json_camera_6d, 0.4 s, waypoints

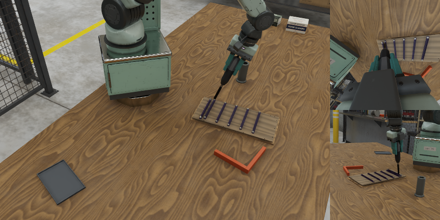R 252 -157 1166, -30 71 64, 87 48 -12, 30. Camera 809, 1 -76 -65
{"arm": {"position": [0.252, -0.157, 1.166], "rotation": [0.396, -0.520, 0.756, 0.868, 0.482, -0.124], "gripper": 0.030}}

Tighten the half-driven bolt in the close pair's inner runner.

{"arm": {"position": [0.203, -0.123, 1.106], "rotation": [0.412, -0.565, 0.715, 0.901, 0.371, -0.226], "gripper": 0.000}}
